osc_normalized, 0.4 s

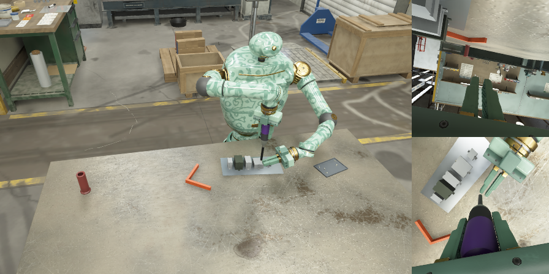R 543 -116 279, 0 0 -100, 68 73 0, 37. L 549 -95 115, 2 -98 -22, 100 2 2, 7. Base. Camera 1588 -602 1090, -79 17 -59, 20 98 1

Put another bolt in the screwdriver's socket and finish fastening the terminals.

[-0.331, 0.239, -0.130, 0.001, -0.008, -0.397, 0.63, -0.012, 0.382, -0.050, 0.286, -0.476, -0.153, 0.84, 0.000, 0.000, 0.000]
